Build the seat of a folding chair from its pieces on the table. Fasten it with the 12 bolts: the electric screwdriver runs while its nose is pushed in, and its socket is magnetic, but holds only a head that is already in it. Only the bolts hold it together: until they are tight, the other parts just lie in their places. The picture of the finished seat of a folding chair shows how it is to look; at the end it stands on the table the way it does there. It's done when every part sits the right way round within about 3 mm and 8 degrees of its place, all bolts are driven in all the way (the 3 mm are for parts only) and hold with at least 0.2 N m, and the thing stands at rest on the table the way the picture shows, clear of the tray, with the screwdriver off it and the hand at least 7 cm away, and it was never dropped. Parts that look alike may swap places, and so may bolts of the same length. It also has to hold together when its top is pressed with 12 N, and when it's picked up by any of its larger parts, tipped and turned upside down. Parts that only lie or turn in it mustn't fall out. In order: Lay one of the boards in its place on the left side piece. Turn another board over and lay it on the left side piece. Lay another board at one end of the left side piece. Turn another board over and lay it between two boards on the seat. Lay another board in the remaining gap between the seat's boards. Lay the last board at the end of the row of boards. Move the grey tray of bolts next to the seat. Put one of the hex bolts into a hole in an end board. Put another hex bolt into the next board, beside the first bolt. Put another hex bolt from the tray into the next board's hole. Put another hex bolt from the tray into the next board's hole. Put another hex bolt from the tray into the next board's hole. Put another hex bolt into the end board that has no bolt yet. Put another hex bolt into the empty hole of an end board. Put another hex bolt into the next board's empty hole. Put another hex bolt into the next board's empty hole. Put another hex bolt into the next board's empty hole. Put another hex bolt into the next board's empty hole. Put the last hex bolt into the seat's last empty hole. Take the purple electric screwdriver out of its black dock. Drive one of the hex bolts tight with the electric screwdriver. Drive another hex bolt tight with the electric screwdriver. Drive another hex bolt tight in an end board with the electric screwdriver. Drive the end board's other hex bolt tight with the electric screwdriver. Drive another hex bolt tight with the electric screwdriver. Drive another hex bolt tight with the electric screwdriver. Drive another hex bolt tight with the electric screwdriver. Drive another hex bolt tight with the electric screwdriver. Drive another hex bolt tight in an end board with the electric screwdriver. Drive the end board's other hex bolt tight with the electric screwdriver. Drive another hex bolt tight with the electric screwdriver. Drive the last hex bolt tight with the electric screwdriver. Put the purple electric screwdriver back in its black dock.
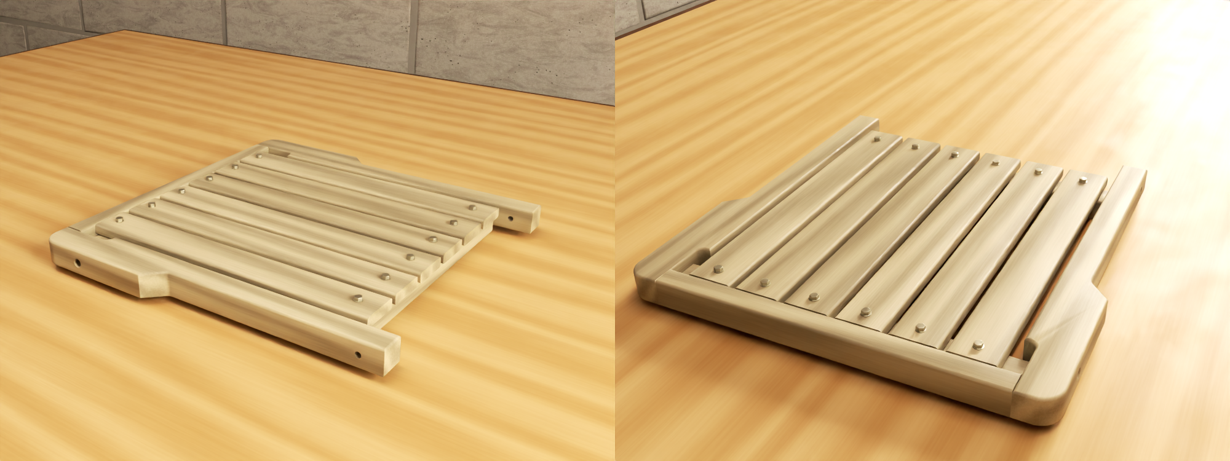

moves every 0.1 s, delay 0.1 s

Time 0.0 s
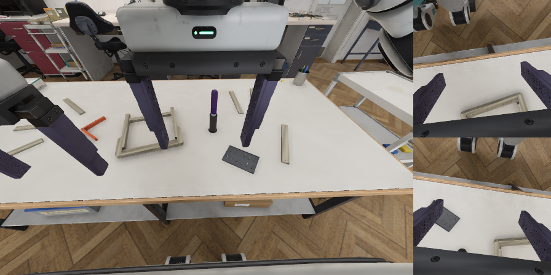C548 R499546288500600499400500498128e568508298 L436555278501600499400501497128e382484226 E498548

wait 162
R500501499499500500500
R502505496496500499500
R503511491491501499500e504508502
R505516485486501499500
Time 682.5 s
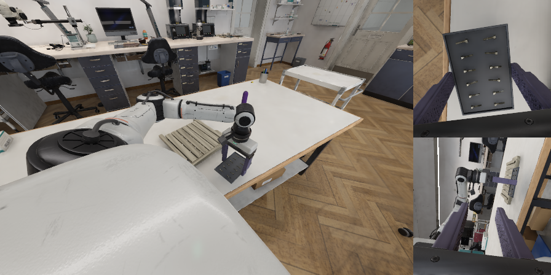C542 R597586249440500580499600499046e596558139 L530627341500600499431501573096e456558349 E555542

L498497501 B500500522
R500500500 B500500521
R500500499 L501497499 B500500521
B500500520
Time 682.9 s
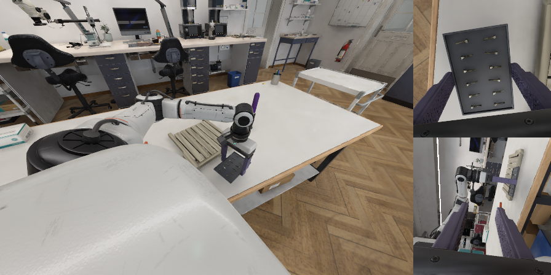C542 R597586250440500580499600499046e596558139 L529627342500600499431501573096e455557349 E555542

R501500498500501500500 L502497499 B500500517
R501500496 L503497499 B500500515
R501499495500501500500 L504496498500501500500 B500500513
R501499496 L504496498 B500500510
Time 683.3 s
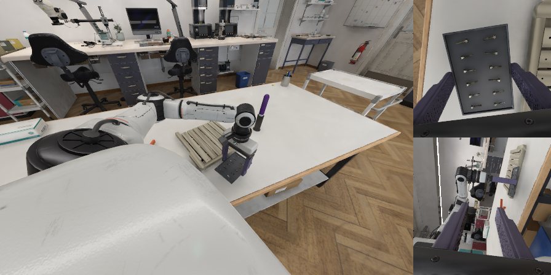C542 R598586249440500580499600499046e596558139 L530627341500600499431501573096e456558349 E555542

R501500496500501500500 L505497498500501500500 B500500507
R501501495500502500500 L506497498501502500500 B500500505
R501500494 L505497497
R501499495501501499500 L505497497
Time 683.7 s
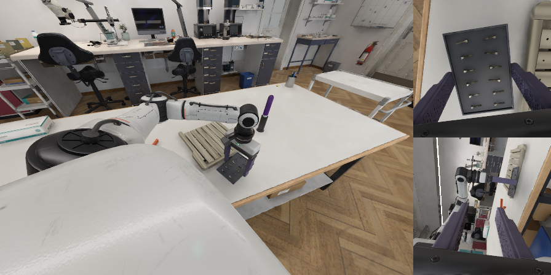C542 R598586247442501582499600499046e596557137 L532627341500600499433501574096e458558349 E555542

R501499496 L504497498500501500500
R501500497500501500500 L503496499
hold
hold
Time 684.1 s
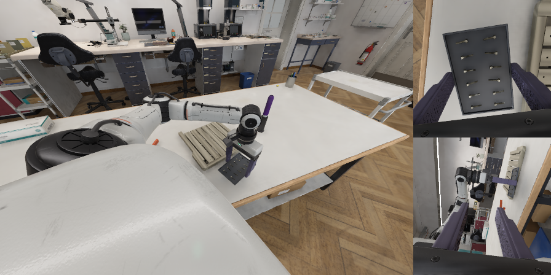C542 R599586245443501582500600499046e595557136 L534627340500600499434501575096e460559349 E555542

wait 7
E497500
E480500
E455500
E436501
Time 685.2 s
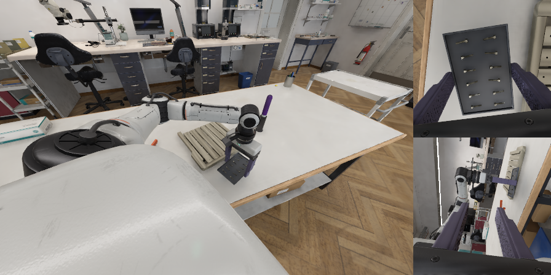C542 R598586248441500581499600499046e597557138 L531627341500600499432501573096e457559348 E554542

E438501
hold
hold
hold
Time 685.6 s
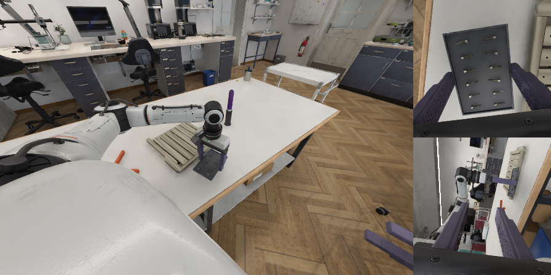C542 R590586271423500564500600499046e616557164 L503627345500600499416501555096e429559333 E540542

hold
hold
hold
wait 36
L500502499
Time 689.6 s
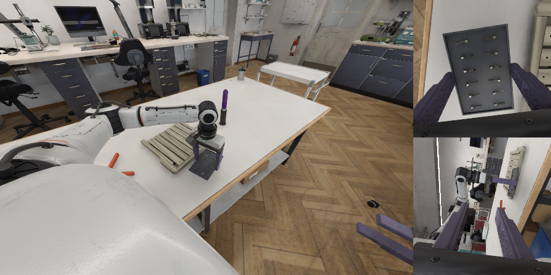C542 R589586273422500563500600499046e617557167 L500627345500600499415501553096e427559332 E538542

L500509499
L499515498
L500517498
L500516498
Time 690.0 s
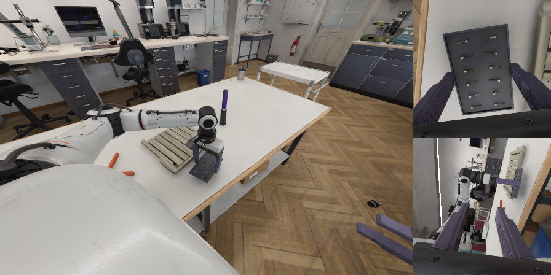C542 R589586273422500563500600499046e617557167 L500633344500600499415500553096e426560331 E538542

L500513498
L500509498
L500504499
L500502500
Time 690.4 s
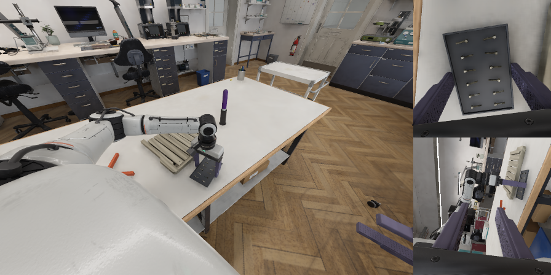C542 R589586273422501563500600499046e617557167 L500639344500600499415501553096e427563331 E538542

L500503500500500500518
hold
L500501500
hold
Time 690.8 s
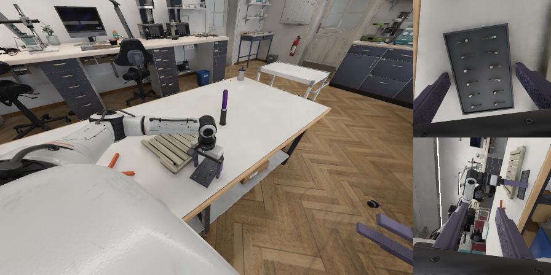C542 R590586273422500563500600499046e617557167 L500640344501600499415501553114e427564331 E538542

L499501499
hold
hold
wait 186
L500497500500501501500
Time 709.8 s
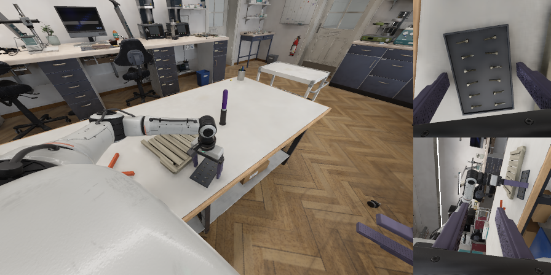C542 R589586273422500563500600499046e617557167 L500640344501600499415501552114e427564331 E538542

L500487499499503502500
L502481499497508503460
L502485498494516507460
L503491497492522511460
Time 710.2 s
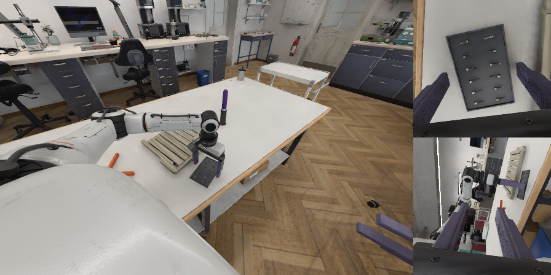C542 R589586273422500563500600499046e617557167 L500635344496600496420500560114e429563332 E538542

L503494496491524513500
L503496497491525513460
L502497498492526513460e538496504
L502496498493526514460e539488504
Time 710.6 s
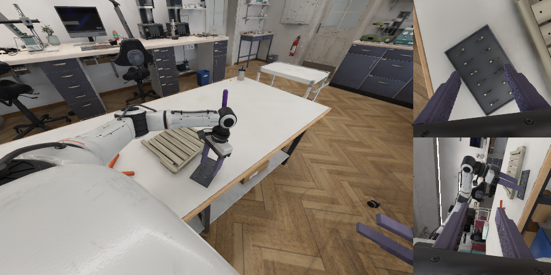C542 R589586273422500563500600499046e617557167 L502633342474596487449497586074e444563334 E538542

L503495499494525514460e541481504
L504496500496525515460e542478501
L503496501498525515478e543478498
L503495502500525515500e542478495
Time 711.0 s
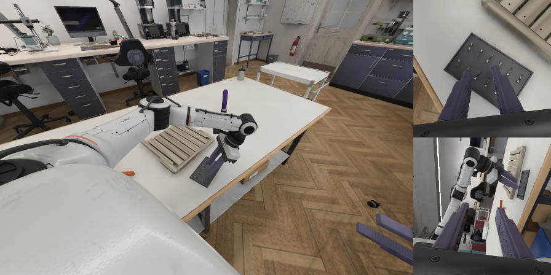C542 R589586273422500563500600499046e617557167 L503631342449586495486498599034e462556336 E538542

L504495503501525515500e542478491
L505495503501525515500e541480487
L504497503501523514500
L504500503501520512500e525499488
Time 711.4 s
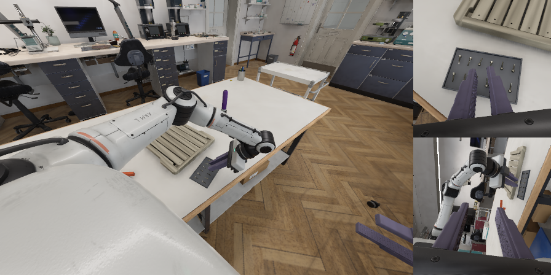C542 R589587273422500563500600499046e617557167 L505630343433572519525498597018e480547332 E538542

L503505502501514509500
L503507501501508505500
L500508500
L500507500500501500500
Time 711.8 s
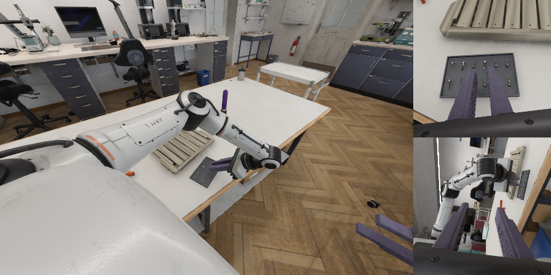C542 R589587273422500563500600499046e617557167 L506631343430564532542501591018e489548327 E538542

L500505501
L500504500
hold
hold
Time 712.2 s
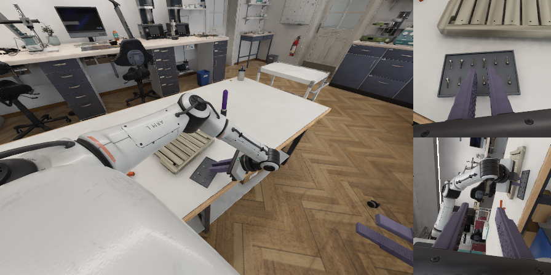C542 R589587273422500563500600499046e617557167 L506633344430564532543501590018e489550327 E538542

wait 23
L500501500500500500495
L500507501500499500500
L500511502500498500500
L500510501500498500505
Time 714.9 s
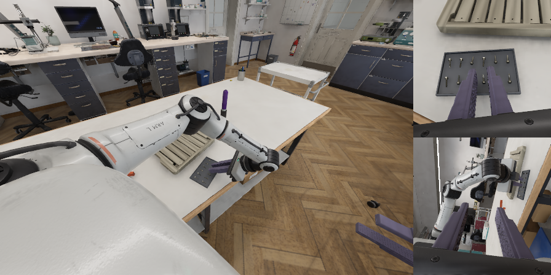C542 R589587273422500563500600499046e617557167 L506635344430564531542501591018e489551327 E538542

L500508500
L500506500
L501503500
hold
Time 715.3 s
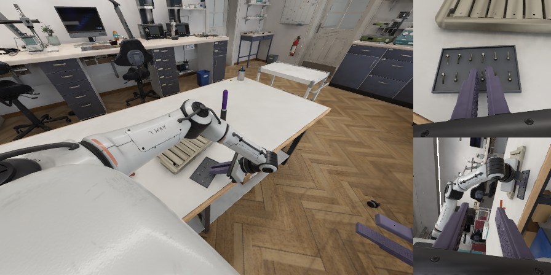C542 R589587273422500563500600499046e617557167 L506638344429564530540501592013e490553326 E538542

L500503500
L499503500499500499497
L500503500499500499505
hold
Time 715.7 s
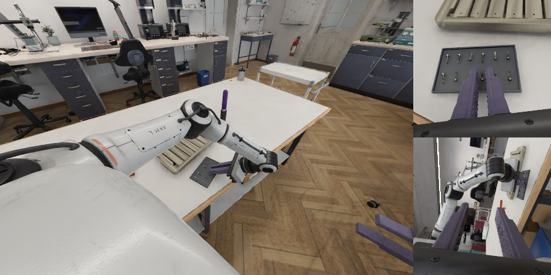C542 R589587273422500563500600499046e617557167 L506638344429564530540501591013e490553326 E538542

hold
L500502500500500499505
hold
L500502500500500500505
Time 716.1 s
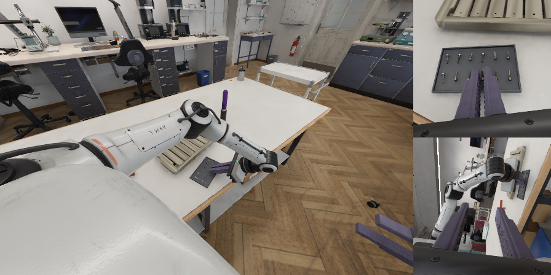C542 R589587273422500563500600499046e617557167 L506638344429564530540501592006e490553326 E538542

hold
hold
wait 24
L500498501500500499500
L499489503499500497500
